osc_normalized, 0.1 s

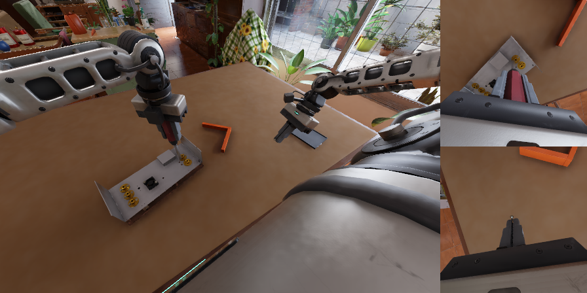R 296 -424 61, 8 50 -86, 97 -23 -4, 2. L 431 -88 153, 0 0 -100, -70 -72 0, 28. Base. Head -33 50. Camera 104 -42 455, 54 -35 -76, -55 -84 0

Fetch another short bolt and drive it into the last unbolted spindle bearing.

[0.005, 0.146, 0.017, 0.096, -0.014, 0.018, 1.00, 0.000, 0.000, 0.000, 0.000, 0.000, 0.000, 1.00, 0.000, 0.000, 0.000, 0.000, 0.000]
